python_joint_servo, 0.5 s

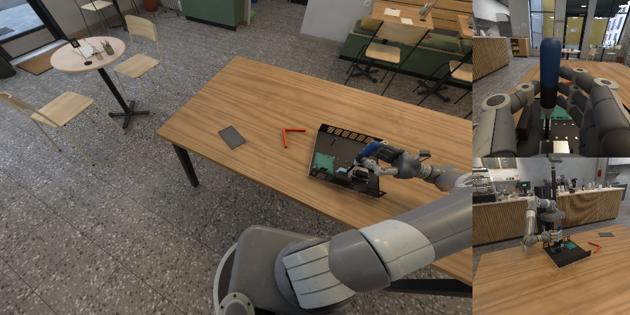R joints 62 69 18 67 -10 143 -101, 531 -262 175, 18 98 -1, 98 -18 -2, 26, tips 0 -29 175, 30 20 177, 0 20 178, -30 20 178. Torso joints 684. Base. Head 12 56. Camera 9 171 782, 55 12 -83, 21 -98 0
arm.servo_j([1.082, 1.199, 0.317, 1.174, -0.169, 2.493, -1.770])
arm.gripper.move(0.026)
arm.move_thumb(0.000, -0.029, 0.175)
arm.move_index(0.030, 0.020, 0.177)
arm.move_middle(0.000, 0.020, 0.178)
arm.move_ring(-0.030, 0.020, 0.178)
torso.move(0.684)
base.move(0.000, 0.000, 0.000)
head.move(0.209, 0.977)

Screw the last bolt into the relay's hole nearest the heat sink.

arm.servo_j([1.082, 1.201, 0.317, 1.173, -0.169, 2.492, -1.771])
arm.gripper.move(0.011)
arm.move_thumb(0.000, -0.006, 0.167)
arm.move_index(0.030, 0.010, 0.174)
arm.move_middle(0.000, 0.005, 0.172)
arm.move_ring(-0.030, 0.007, 0.173)
